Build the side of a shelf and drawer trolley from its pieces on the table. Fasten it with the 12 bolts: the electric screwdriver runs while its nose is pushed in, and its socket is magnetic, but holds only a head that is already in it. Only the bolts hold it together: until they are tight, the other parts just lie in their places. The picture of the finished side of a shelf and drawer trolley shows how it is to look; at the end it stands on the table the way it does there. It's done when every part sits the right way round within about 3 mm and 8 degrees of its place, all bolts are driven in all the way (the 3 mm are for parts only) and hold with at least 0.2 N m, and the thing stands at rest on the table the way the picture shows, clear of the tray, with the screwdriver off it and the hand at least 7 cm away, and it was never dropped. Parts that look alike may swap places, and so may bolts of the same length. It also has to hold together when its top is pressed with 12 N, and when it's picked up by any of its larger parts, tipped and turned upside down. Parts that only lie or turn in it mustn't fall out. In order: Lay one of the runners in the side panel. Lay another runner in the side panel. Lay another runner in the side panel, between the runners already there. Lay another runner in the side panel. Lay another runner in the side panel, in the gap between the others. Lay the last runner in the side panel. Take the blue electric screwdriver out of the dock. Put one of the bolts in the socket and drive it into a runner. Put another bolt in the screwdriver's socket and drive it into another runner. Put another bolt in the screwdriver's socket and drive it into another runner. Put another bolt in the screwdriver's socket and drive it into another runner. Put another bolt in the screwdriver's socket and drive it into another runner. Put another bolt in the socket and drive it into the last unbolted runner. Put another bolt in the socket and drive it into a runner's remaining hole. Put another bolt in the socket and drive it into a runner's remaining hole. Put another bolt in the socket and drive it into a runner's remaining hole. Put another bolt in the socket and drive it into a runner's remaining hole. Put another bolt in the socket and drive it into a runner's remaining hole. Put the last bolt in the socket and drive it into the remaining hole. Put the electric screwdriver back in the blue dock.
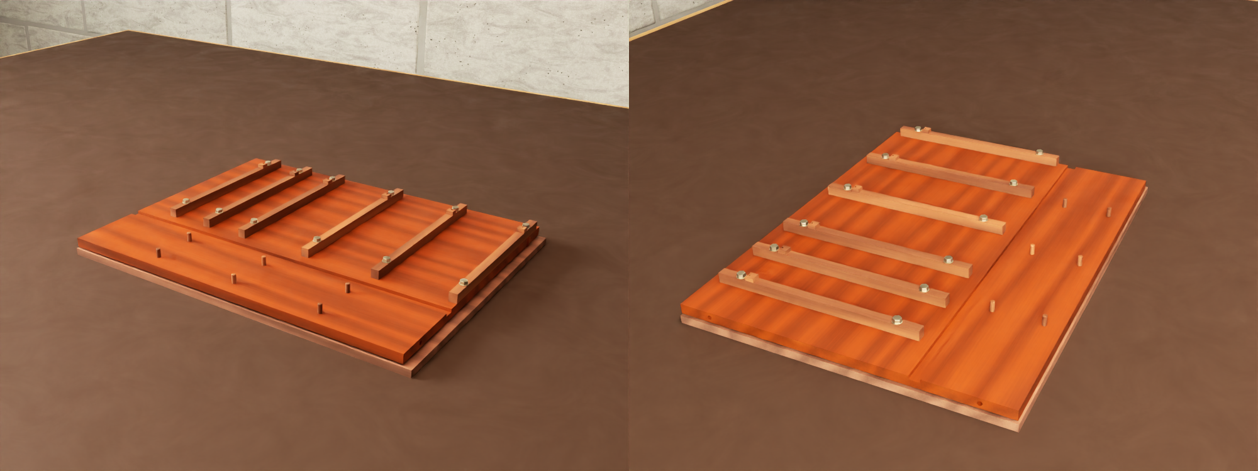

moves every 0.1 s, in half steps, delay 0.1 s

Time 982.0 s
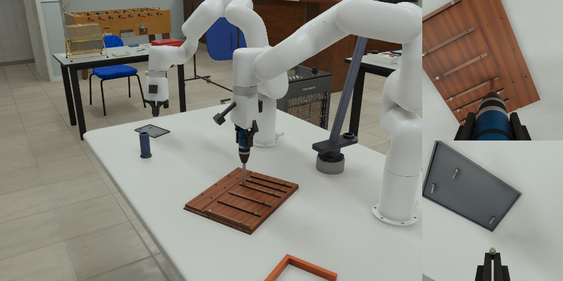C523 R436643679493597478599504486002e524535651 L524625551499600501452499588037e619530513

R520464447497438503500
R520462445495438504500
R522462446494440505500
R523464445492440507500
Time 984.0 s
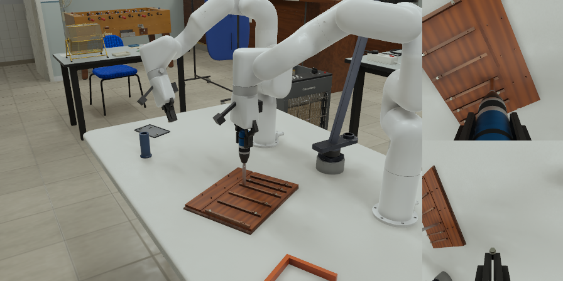C523 R462627612532586460446551567002e539531650 L524625551499600501452499588037e619530513

R524520439475448514500
R524524436472446514500
R521526439471448515500
R520524437469448516500
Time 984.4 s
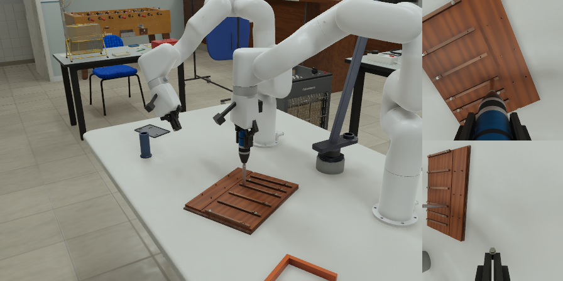C523 R466632598540582458421554530002e534532645 L524625551499600501452499588037e619530513

R519524440469450516500
R522528440468450518500
R522530440468450518500
R521528442465452518500
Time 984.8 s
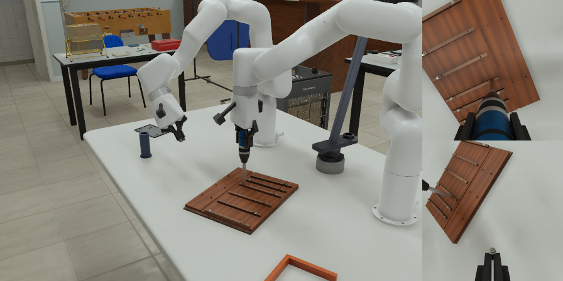C523 R470637587545578456412546492002e531533641 L524625551499600501452499588037e619530513

R519526440465452518500
R519526440465454518500
R524524439463456519500
R526526439463458519500e484516469
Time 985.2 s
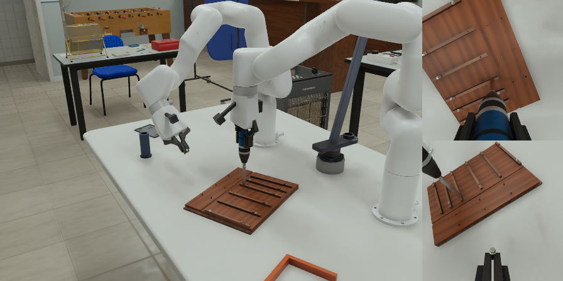C523 R475643574551572454417528451002e525537636 L524625551499600501452499588037e619530513

R528526438463458519500
R538526434471466515500
R548526431480478510500
R564524422490488506500
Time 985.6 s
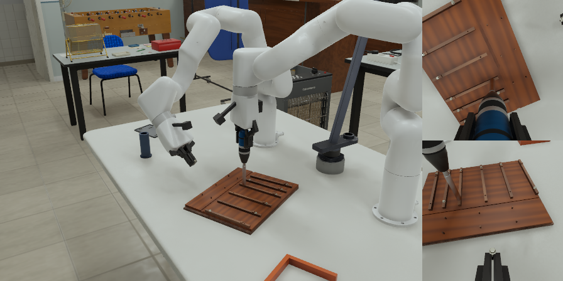C523 R483649559557567452433503425002e521541628 L524625551499600501452499588037e619530513

R566522426495496504500
R558528441
R545538460
R528540478
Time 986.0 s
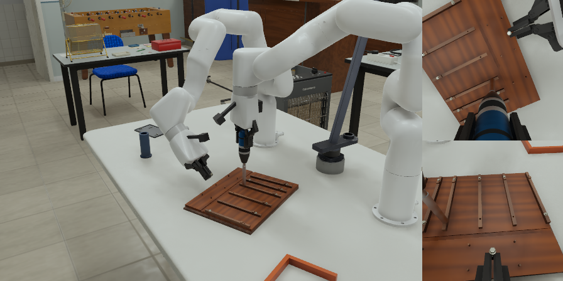C523 R494654547557567452435500424002e523542625 L524625551499600501452499588037e619530513

R519536486
R508524493
hold
R499500498
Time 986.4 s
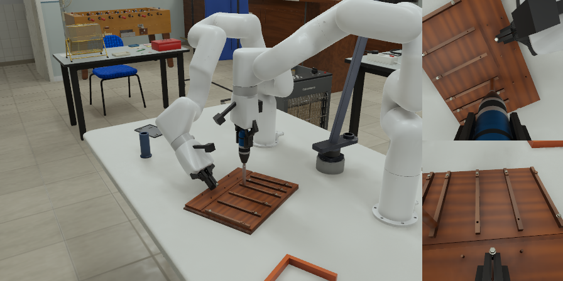C523 R498660544556567452435500424002e521544621 L524625551499600501452499588037e619530513

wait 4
R500504500
R500508500
R500510500
R498508501
